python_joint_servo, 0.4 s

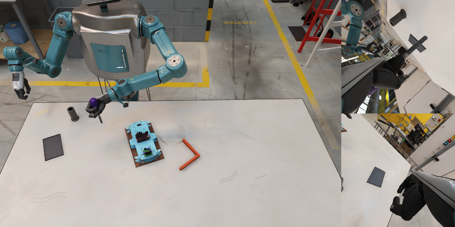R joints 30 24 19 123 36 -113 -7, 461 -360 222, 0 0 -100, 98 17 0, 4, tips 18 33 106, 18 61 107, 6 43 74. L joints 89 39 -106 113 -25 -28 15, 566 21 238, 97 -20 -14, 22 97 13, 0, tips 36 -62 103, 20 -35 71, 5 -34 70. Torso joints 294. Base. Camera 1240 516 1148, -63 -9 -77, -14 99 -1
right.servo_j([0.522, 0.413, 0.329, 2.146, 0.621, -1.968, -0.129])
right.gripper.move(0.004)
right.move_thumb(0.018, 0.033, 0.106)
right.move_index(0.018, 0.061, 0.107)
right.move_middle(0.006, 0.043, 0.074)
left.servo_j([1.549, 0.684, -1.854, 1.969, -0.429, -0.484, 0.258])
left.gripper.move(0.000)
left.move_thumb(0.036, -0.062, 0.103)
left.move_index(0.020, -0.035, 0.071)
left.move_middle(0.005, -0.034, 0.070)
torso.move(0.294)
base.move(0.000, 0.000, 0.000)

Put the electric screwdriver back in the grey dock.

right.servo_j([0.525, 0.411, 0.321, 2.145, 0.616, -1.969, -0.126])
right.move_middle(0.006, 0.043, 0.075)
left.servo_j([1.553, 0.688, -1.856, 1.967, -0.422, -0.476, 0.261])
left.move_thumb(0.034, -0.065, 0.102)
left.move_index(0.022, -0.046, 0.054)
left.move_middle(0.005, -0.043, 0.057)
base.move(-0.051, -0.062, -0.102)
